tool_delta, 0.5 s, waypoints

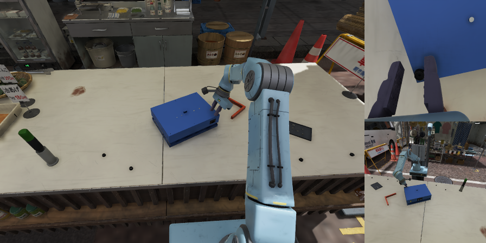R 153 585 651, -37 91 -17, -41 0 91, 28. Base. Camera 704, 0 72 70, 100 0 0

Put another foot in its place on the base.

R672516558506489485500
